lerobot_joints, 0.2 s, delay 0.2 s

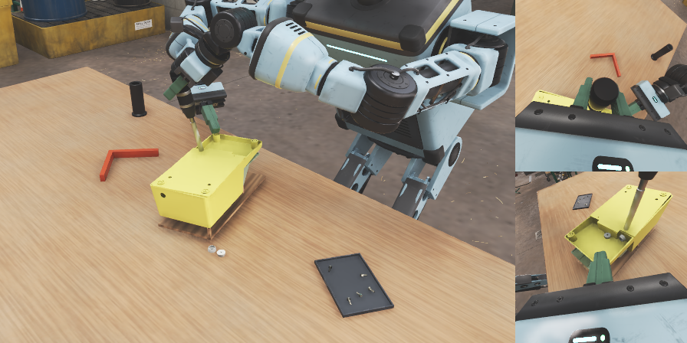R joints 128 77 -112 125 -49 25 121, 452 -196 128, 30 82 -49, 94 -33 2, 0. L joints 120 0 -70 76 -100 64 12, 567 -184 260, 25 -66 -71, -90 -43 9, 32. Torso joints 338. Base. Camera 1160 668 656, -61 -61 -51, -71 70 0
{"right_j1.pos": 127.6, "right_j2.pos": 77.5, "right_j3.pos": -112.3, "right_j4.pos": 125.1, "right_j5.pos": -48.7, "right_j6.pos": 25.0, "right_j7.pos": 120.8, "right_grip.pos": 0, "left_j1.pos": 120.1, "left_j2.pos": 0.3, "left_j3.pos": -70.0, "left_j4.pos": 75.9, "left_j5.pos": -100.4, "left_j6.pos": 64.1, "left_j7.pos": 12.3, "left_grip.pos": 29, "t1.pos": 337.7, "forward.pos": 0.0, "left.pos": 0.0, "turn_left.pos": 0.0}

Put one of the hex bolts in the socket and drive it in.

{"right_j1.pos": 126.8, "right_j2.pos": 76.1, "right_j3.pos": -113.3, "right_j4.pos": 124.1, "right_j5.pos": -49.4, "right_j6.pos": 25.4, "right_j7.pos": 121.1, "right_grip.pos": 0, "left_j1.pos": 119.0, "left_j2.pos": 0.6, "left_j3.pos": -69.2, "left_j4.pos": 74.4, "left_j5.pos": -99.2, "left_j6.pos": 63.4, "left_j7.pos": 11.3, "left_grip.pos": 1, "t1.pos": 337.1, "forward.pos": 0.0, "left.pos": 0.1, "turn_left.pos": 0.0}
